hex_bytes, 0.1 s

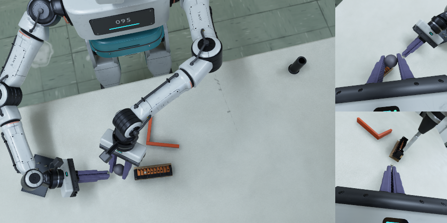R -226 1221 109, 82 56 11, 34 -32 -88, 3. L -150 1047 105, -19 90 -40, -90 0 44, 35. Base. Camera 1278, 1 96 28, 100 -1 0

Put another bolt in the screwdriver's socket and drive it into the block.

84A82F8807DB868956FFA800800800800800800CC3800800800
